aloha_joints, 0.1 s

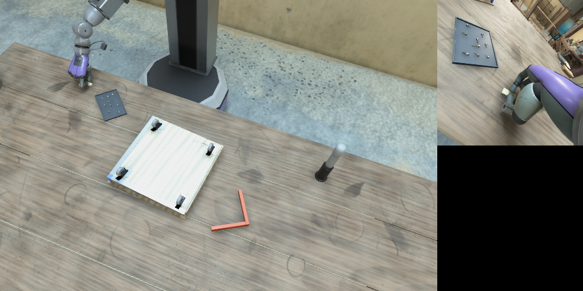R joints 20 67 82 27 -36 -44, 645 -146 7, 0 1 -100, 99 11 0, 0, tips 18 36 104, 19 58 104, 7 32 74, -8 29 68, -17 31 59. Torso joints 690. Base. Camera 1391 685 1107, -51 -14 -85, -35 93 5
[0.346, 1.163, 0.082, 0.475, -0.625, -0.763, 0.00, 0.018, 0.036, 0.104, 0.019, 0.058, 0.104, 0.007, 0.032, 0.074, -0.008, 0.029, 0.068, -0.017, 0.031, 0.059, 0.690, 0.000, 0.000, 0.000]

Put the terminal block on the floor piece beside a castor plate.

[0.345, 1.170, 0.080, 0.470, -0.631, -0.756, 0.00, 0.017, 0.038, 0.102, 0.019, 0.053, 0.101, 0.007, 0.032, 0.073, -0.008, 0.029, 0.065, -0.016, 0.031, 0.060, 0.690, 0.000, 0.000, 0.000]
